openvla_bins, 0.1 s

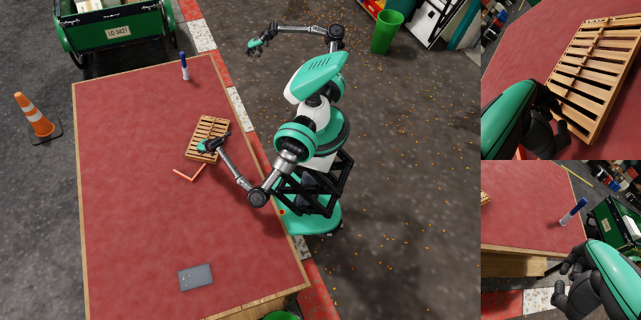R 77 -609 2008, 2 57 82, -98 -17 13, 2, tips 18 34 106, 18 59 108, 6 43 74, -10 40 66, -21 39 59. L -172 -39 1849, 5 56 83, 68 58 -44, 2, tips 18 -35 107, 18 -60 108, 6 -43 74, -10 -41 66, -21 -39 60. Base. Camera 1579, -2 -56 -83

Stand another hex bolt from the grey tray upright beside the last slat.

128 128 128 128 128 128 5 128 128 128 128 128 128 128 128 128 128 128 128 128 128 128 127 141 120 128 120 117 5 128 128 128 128 128 128 128 128 128 128 128 128 128 128 128 128 128 128
